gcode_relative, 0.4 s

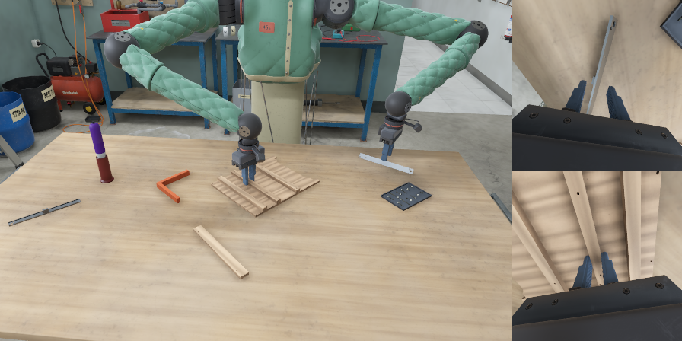R 680 -57 24, 0 0 -100, 73 -68 0, 18. L 483 452 45, 0 -1 -100, 86 -51 0, 38. Base. Camera 1798 81 760, -85 -9 -53, -10 99 0

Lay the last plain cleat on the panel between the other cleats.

T1 G91 G1 X0.7 Y-0.1 Z0.6 A0.0 B0.0 C0.0 S32.9
T2 G91 G1 X-0.1 Y-0.4 Z-2.9 A-0.1 B0.0 C-0.5 S34.4
